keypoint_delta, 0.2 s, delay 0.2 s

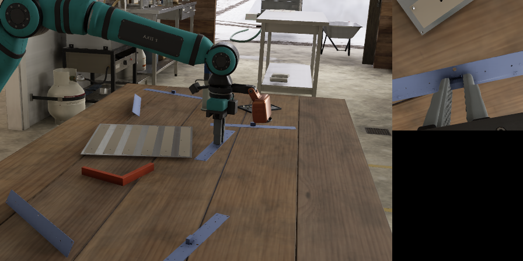R 78 441 1406, 0 100 0, 32 0 95, 17. Base. Camera 502, 1 29 96, 100 -3 0

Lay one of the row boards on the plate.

R441498592508499516489499487
